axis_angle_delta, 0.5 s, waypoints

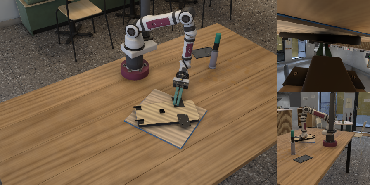R 388 -2 46, 61 -72 -34, 76 65 -1, 6. Camera 1183 -754 1045, -63 42 -65, 55 83 0

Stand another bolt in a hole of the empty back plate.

position: -0.1 0.1 -0.2; rotation: 0.73 0.67 0.11 0.4; gripper: 0.0
